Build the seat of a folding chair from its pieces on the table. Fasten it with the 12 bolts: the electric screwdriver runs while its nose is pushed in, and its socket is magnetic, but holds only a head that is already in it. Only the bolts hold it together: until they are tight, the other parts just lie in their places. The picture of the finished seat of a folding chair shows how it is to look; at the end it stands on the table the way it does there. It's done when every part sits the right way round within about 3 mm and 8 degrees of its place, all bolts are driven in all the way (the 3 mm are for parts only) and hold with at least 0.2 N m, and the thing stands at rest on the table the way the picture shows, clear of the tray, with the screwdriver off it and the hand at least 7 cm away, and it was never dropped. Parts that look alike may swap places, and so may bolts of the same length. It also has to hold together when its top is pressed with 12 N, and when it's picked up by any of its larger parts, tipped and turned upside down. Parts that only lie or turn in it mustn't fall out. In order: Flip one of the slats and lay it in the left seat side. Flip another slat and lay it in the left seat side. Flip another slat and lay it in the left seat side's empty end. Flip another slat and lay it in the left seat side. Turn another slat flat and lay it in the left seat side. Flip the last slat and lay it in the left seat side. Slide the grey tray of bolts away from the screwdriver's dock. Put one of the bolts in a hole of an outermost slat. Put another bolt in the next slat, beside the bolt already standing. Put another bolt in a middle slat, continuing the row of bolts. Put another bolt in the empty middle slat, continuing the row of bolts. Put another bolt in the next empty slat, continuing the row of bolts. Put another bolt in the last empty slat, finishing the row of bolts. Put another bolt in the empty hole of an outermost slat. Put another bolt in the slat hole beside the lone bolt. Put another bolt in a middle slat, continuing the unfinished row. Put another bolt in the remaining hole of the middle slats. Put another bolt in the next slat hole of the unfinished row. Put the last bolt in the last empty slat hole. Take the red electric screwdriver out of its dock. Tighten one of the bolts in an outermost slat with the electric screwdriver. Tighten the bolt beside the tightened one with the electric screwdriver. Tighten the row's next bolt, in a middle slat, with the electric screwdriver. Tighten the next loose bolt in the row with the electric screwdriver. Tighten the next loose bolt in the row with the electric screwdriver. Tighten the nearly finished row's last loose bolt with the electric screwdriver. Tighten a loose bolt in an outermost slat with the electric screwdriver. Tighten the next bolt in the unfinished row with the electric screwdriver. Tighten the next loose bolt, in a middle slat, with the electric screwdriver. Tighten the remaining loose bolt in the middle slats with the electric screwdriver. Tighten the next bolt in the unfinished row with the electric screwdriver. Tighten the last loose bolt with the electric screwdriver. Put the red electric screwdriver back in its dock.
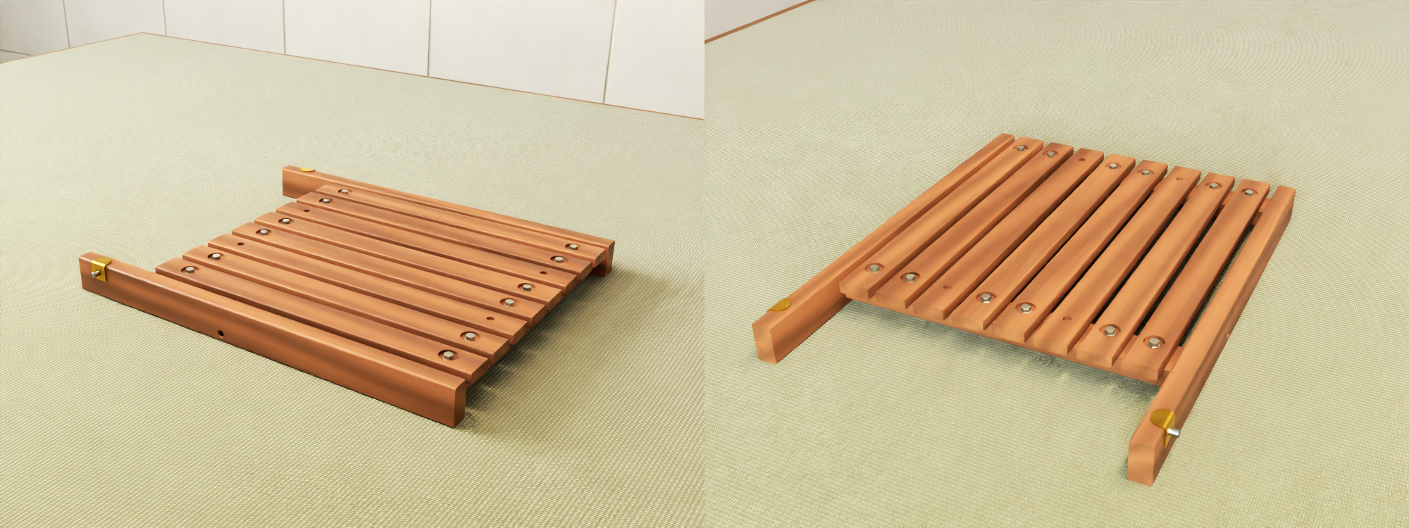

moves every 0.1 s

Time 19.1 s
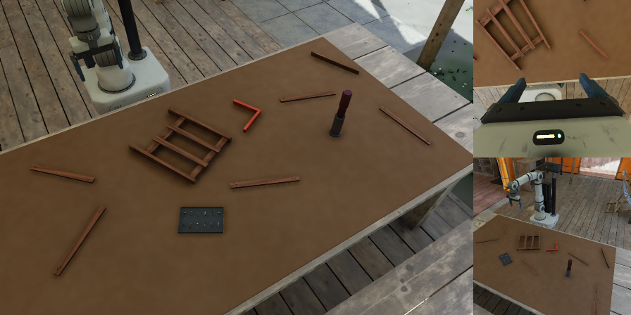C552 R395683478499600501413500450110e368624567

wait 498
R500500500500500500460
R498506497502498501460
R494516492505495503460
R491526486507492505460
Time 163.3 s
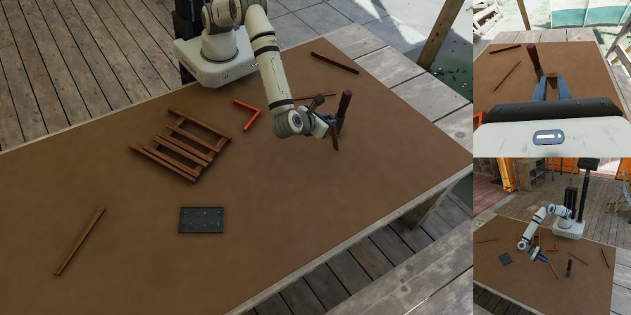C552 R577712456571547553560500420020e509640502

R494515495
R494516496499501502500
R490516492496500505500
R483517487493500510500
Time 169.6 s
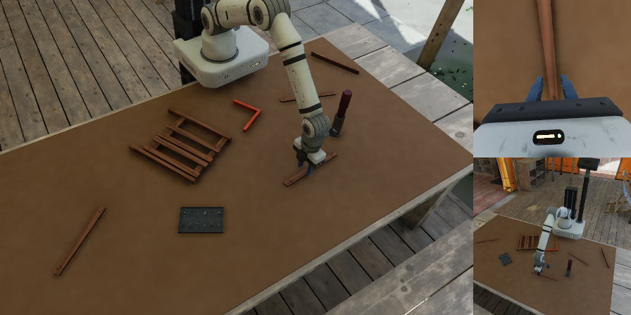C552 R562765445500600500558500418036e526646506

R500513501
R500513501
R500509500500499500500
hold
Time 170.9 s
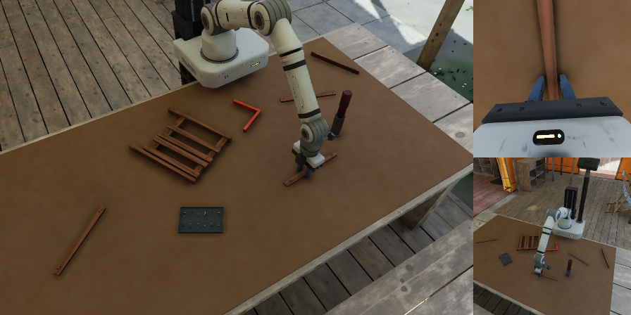C552 R562771445500600500558500419031e527649504

hold
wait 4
R500499500500500500494
hold
hold
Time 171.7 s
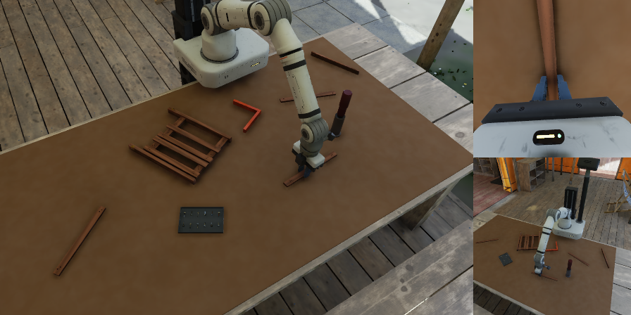C552 R562771445500600500558500419020e527650504

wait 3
R500497500
R500487500
R497476501500501500500
R491470504500503500500
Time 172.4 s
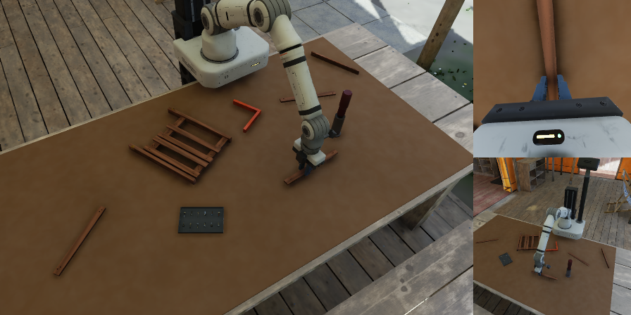C552 R562766445500600500558500419020e526646506

R482472509500506500500
R469481516500510500500
R458490522501513500500
R455495524501515500500
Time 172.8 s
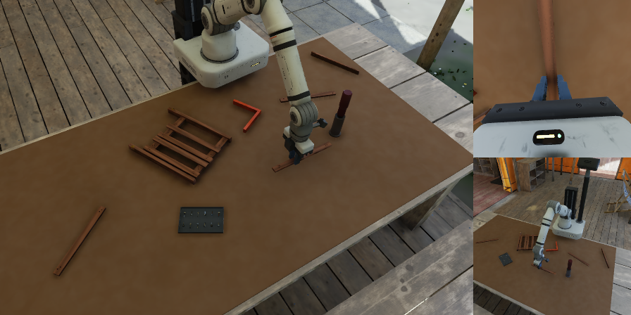C552 R550757451500600500547500411020e519634511

R455497525500515500500
R453497526500515500500
R451497526500515500500
R452497525501515501500
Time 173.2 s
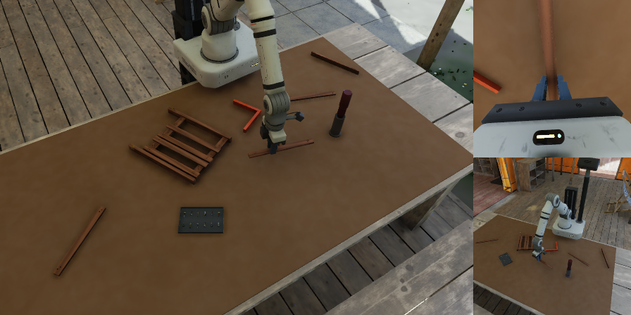C552 R530756462501600499525499403020e508624516

R453497525501515501500
R453497526500516500500
R452497526500516500500
R453497525500515501500
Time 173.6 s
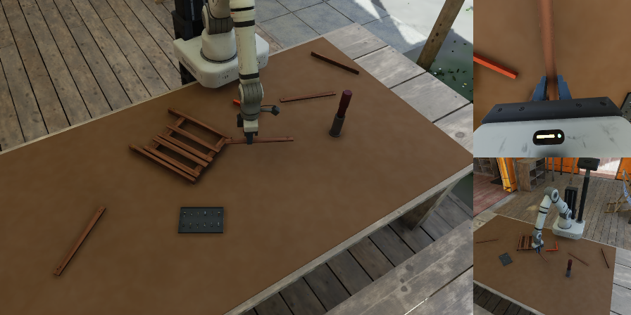C552 R512755471501600500505499400020e497617520

R454496523500515501500
R454496524500515500500
R454496526501515500500
R454497525501515501500
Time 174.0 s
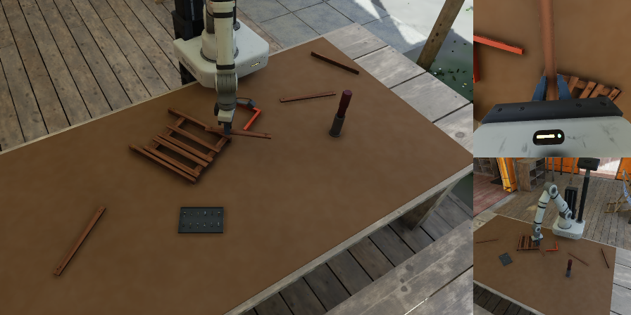C552 R490753483501600500480500402020e486612526

R454497525500516501500
R453497525500516501500
R454498525500515500500
R456501523500514500500
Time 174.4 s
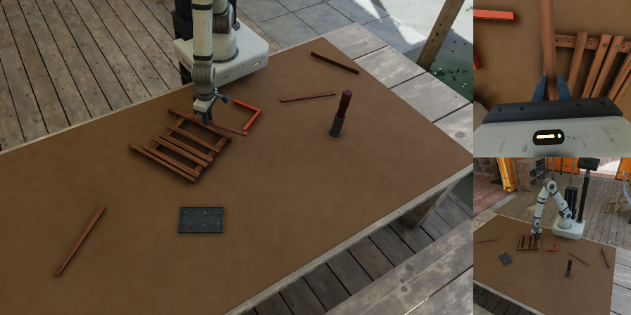C552 R471752494501600499459500409020e475609532

R461506521500512501500
R472513515501509501500
R484520509501505501500
R492522503500502501500
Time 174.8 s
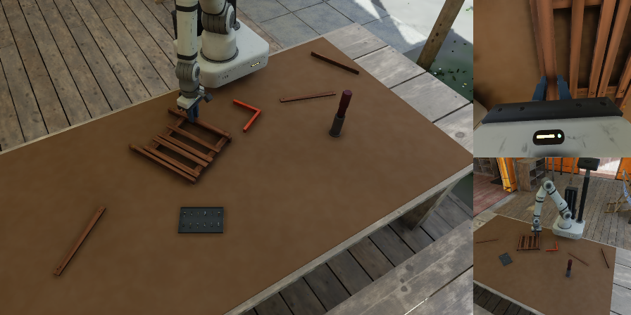C552 R459757500500600500446500416020e467611530

R497519501500501500500
R499510500
hold
hold
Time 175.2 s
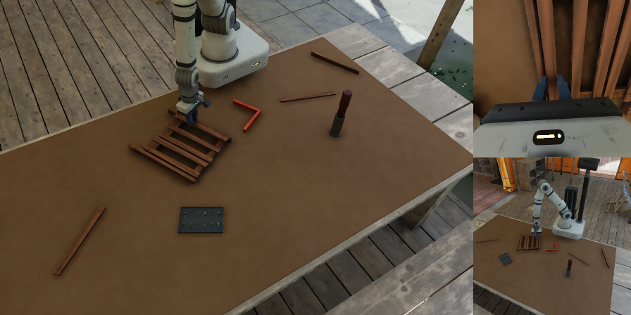C552 R458762501500600500446500416020e465614525

hold
hold
hold
hold
R500500500
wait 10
R500502500
R500504501
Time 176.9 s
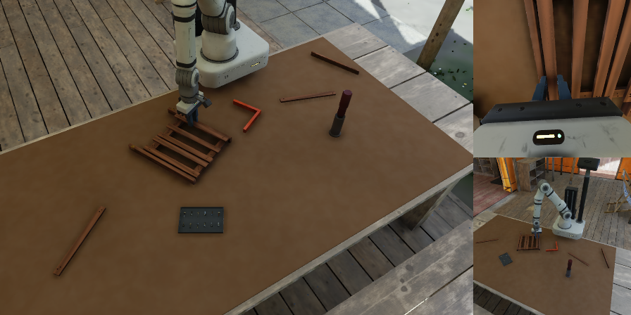C552 R458763501500600500446500416020e465615525

R500505501
R500504500
R500504500
R500503500
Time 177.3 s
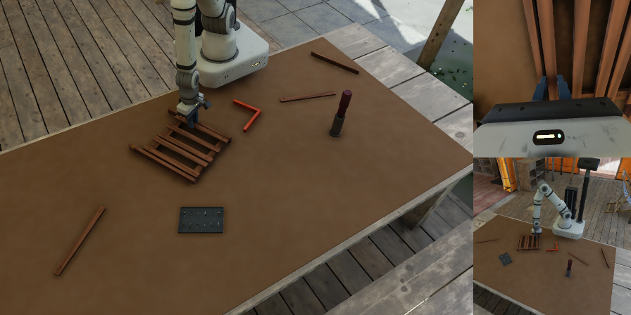C552 R458765501500600500446500416020e464616523

R500503500
hold
R500500500
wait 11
R500500500500500500515
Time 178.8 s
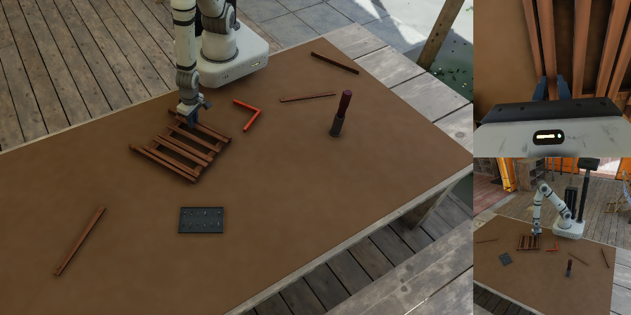C552 R458765501500600500446500416020e464616523

R500500500500500500504
hold
hold
hold
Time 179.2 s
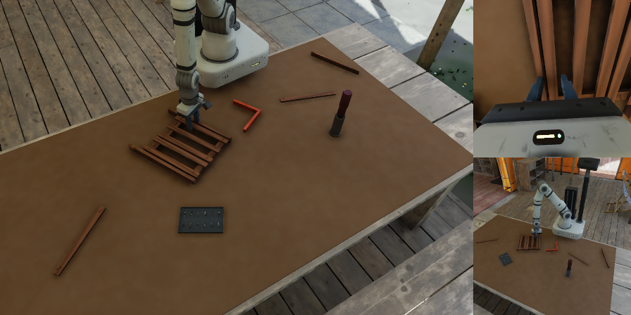C552 R458765501500600500446500416035e464616523

hold
hold
hold
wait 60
R500499500
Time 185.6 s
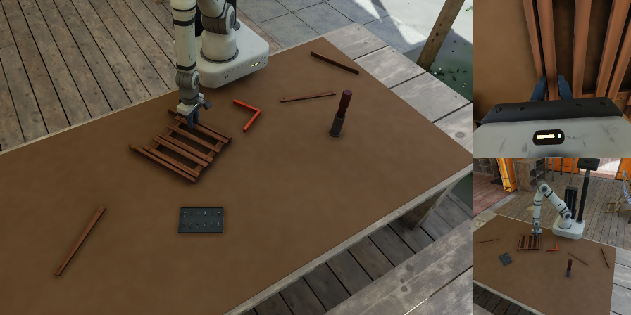C552 R458765501500600500446500416025e464616523

R500491500
R502481501500500500516
R512478503501498502500
R525482504503496504500
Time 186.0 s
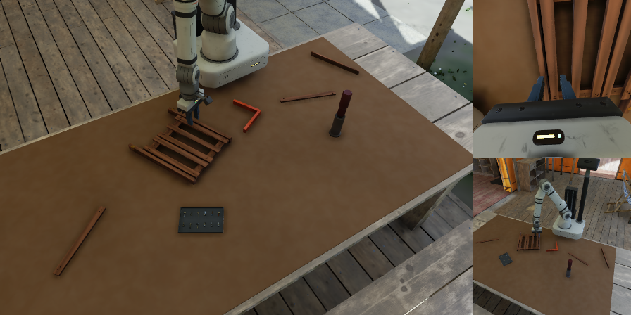C552 R460759501499600500447500416036e467612528

R537489506504493506500
R545495508504492508500
R549498509504492509500
R550499508504492508500
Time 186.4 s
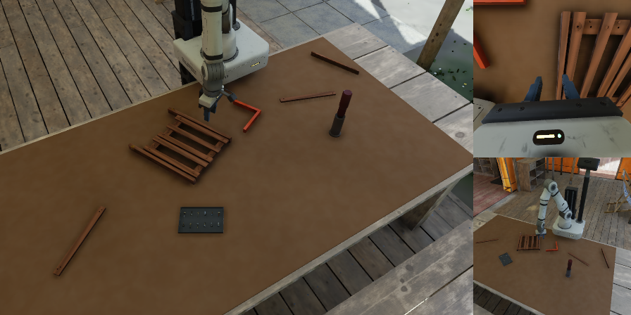C552 R477756504487599505456499410040e484609530

R549498509504492508500
R549498510504492508500
R549498511504492508500
R550498512504493508500
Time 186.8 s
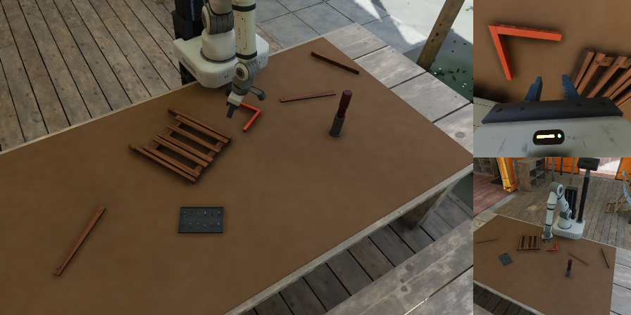C552 R495755508475597508466499406040e502610532

R550499513503493508500
R549499512503492508500
R549500511503492508500
R549500512503493508500
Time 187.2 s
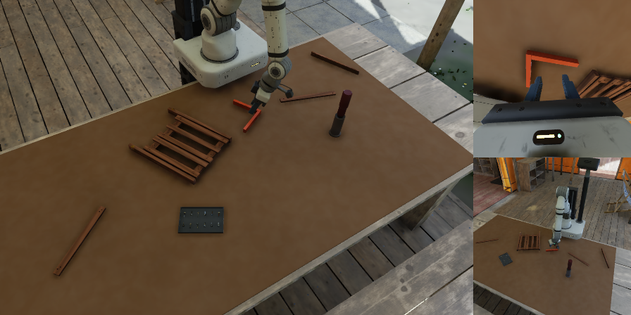C552 R519754513460592507479499402040e519614536

R548501513502493508500
R547500513502493508500
R546499514502493507500
R546498517501493507500
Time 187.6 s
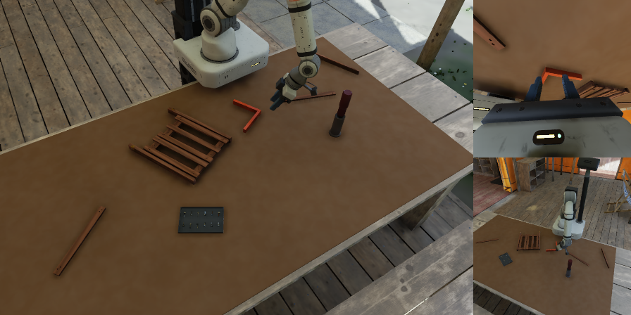C552 R539754519449586505490500401040e535620541

R546498519501493507500
R546498520501494507500
R545499520500494507500
R545499522500494507500
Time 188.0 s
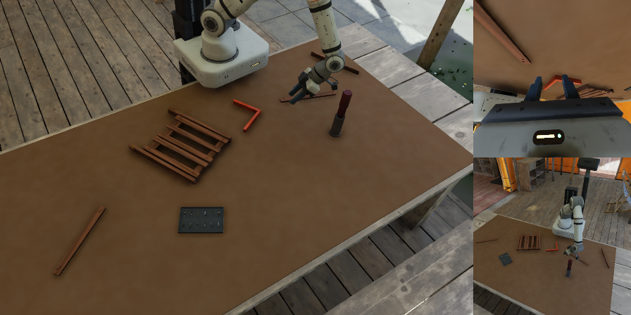C552 R558753527440580499500499400040e549628549

R544499524500495506500
R544499525500495506500
R544498526500495506500
R544497526500495506500
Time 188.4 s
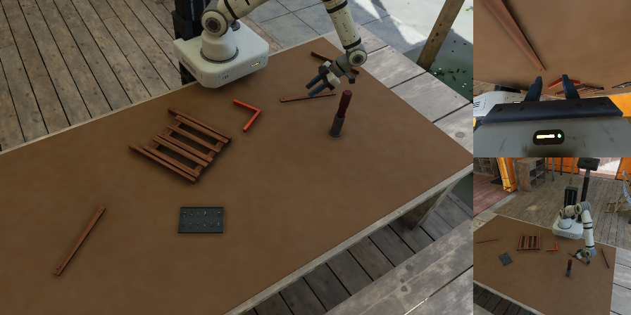C552 R577752537432574494508499400040e560637558

R544498526500495506500
R544500526500495505500
R542502525499495505500
R539503523499495505500
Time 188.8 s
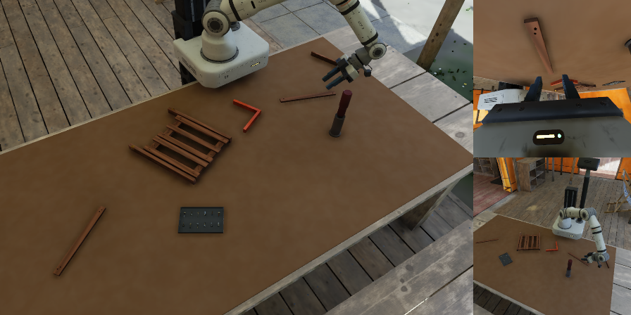C552 R596752548427568488515499401040e570650567

R531510518499496504500
R521519512500498503500
R510522506500499502500
R503520502
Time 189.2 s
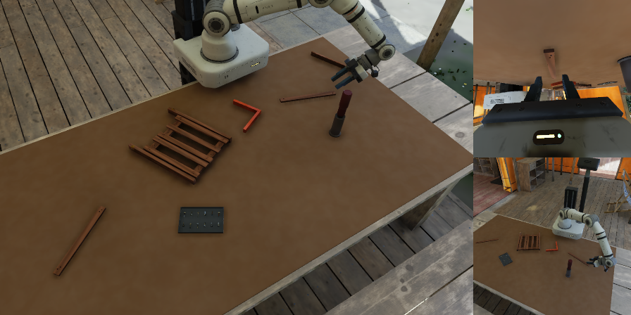C552 R606758554424564485519500402040e577664571

R500513500
hold
hold
hold
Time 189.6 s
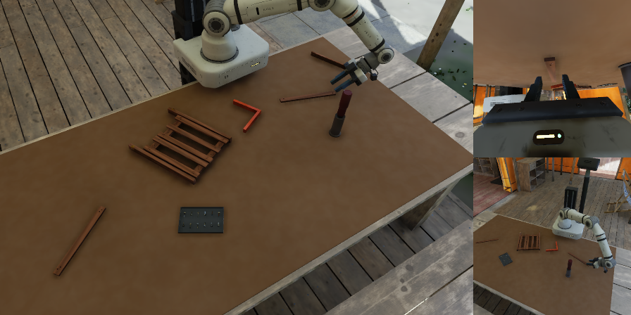C552 R606762554424564485519500402040e578666571

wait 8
R500501500500500500493
R499508501
R499515501
R499516501
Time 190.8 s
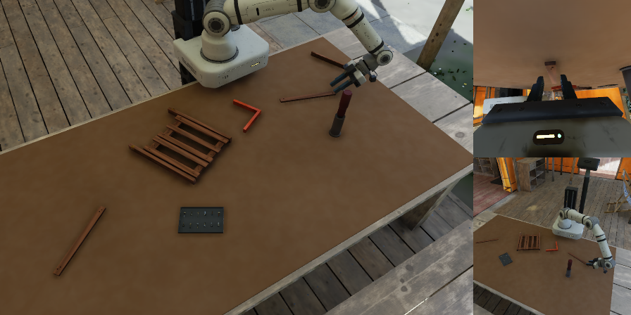C552 R606765554424564485519500402033e578668571

R500512501
R500510501
R500508500
R500505500
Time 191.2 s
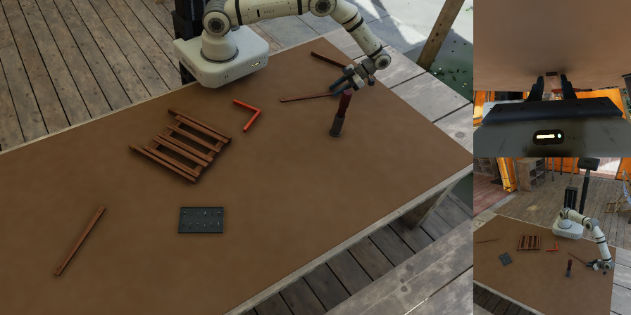C552 R606769555424564485519500402033e579672571

hold
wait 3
R500500500500500500482
hold
hold
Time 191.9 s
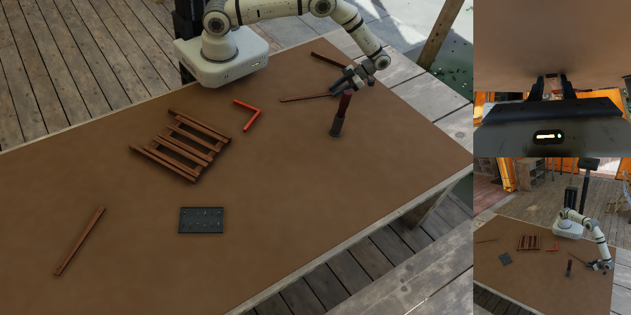C552 R606770555424564485519500402031e579672571

hold
hold
hold
hold
R500500500500500500493
R500500500500500500504
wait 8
R500497500
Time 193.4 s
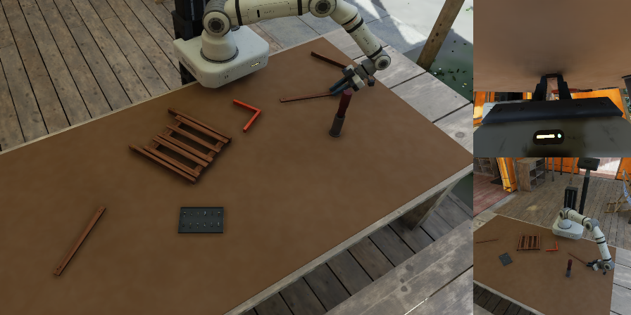C552 R606770555424564485520500402020e579672571

R500487500
R499476499500500499500
R497469497500502498500
R494467493501506496500
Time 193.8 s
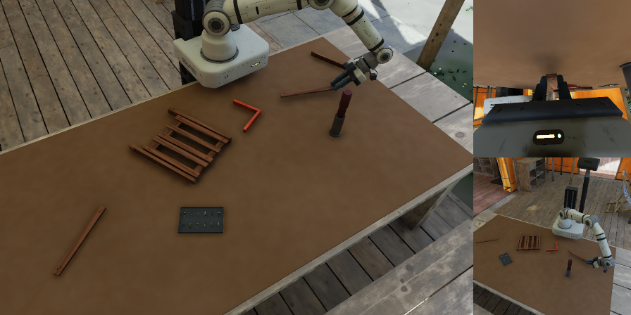C552 R605760554426566486518499402020e577665571

R489468489501510493500
R486469486501513490500
R484470485501515489500
R484472484500515489500
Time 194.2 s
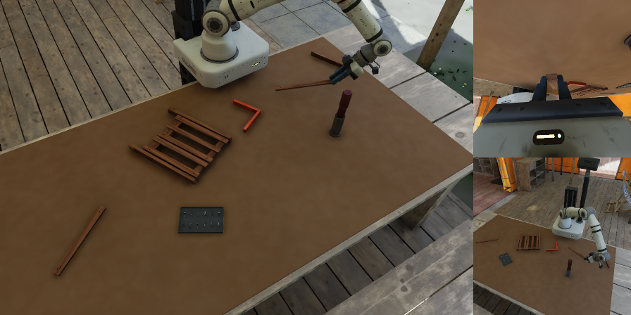C552 R599747548435576501498500400020e568646564

R484472483499515489500
R484471483499515489500
R484470483498515489500
R484471483498515489500
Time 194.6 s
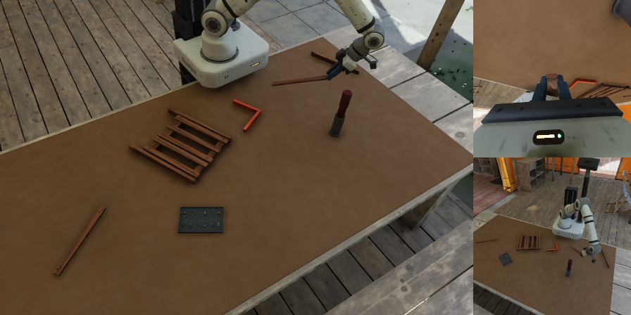C552 R592735541450586512476499403020e554629558

R484473483497515489500
R484475483496515490500
R485477483496515490500
R485478482495515490500
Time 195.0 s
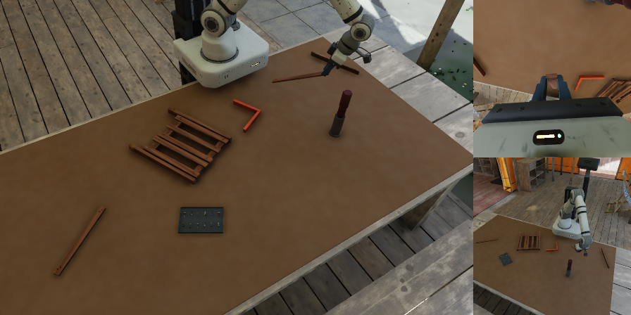C552 R586725533468593516455500411020e538616556

R484480483494515491500
R484481484494515491500
R485483484494515491500
R485484483493515491500
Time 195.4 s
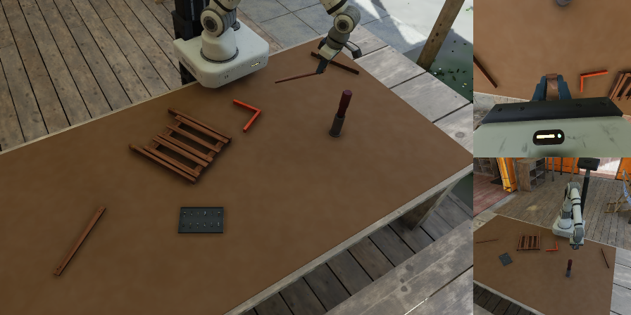C552 R580718527482597514438500421020e524608557

R485485483492515492500
R485485483491515492500
R485485483491515493500
R485485483491514493500
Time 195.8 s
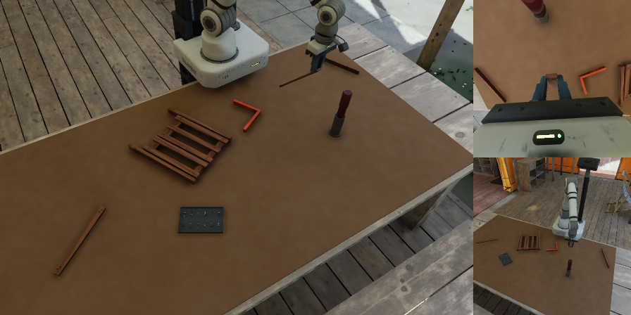C552 R573711519498600502421500439020e511602561

R485486482491514494500
R484488482490515494500
R484490482490515495500
R485491482489515495500
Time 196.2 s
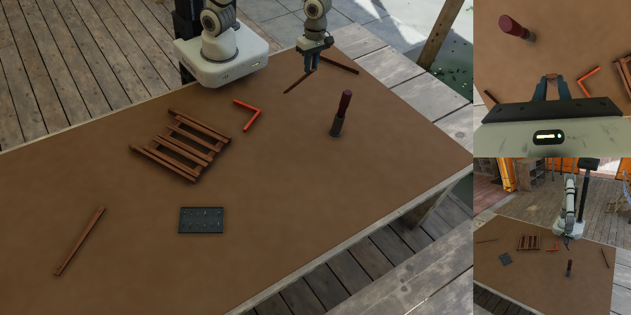C552 R566707511505599488409500458020e502598566

R485492481489515496500
R484493481489515496500
R485495481489515497500
R485496482489515498500
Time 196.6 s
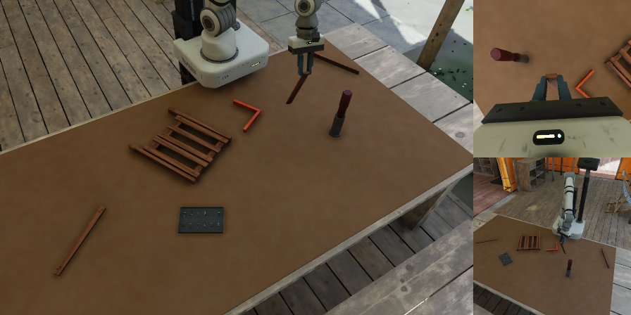C552 R560704504506596473403500476020e496597570

R486496482488515498500
R484495482488515499500
R484495482488515499500
R483496482488515500500
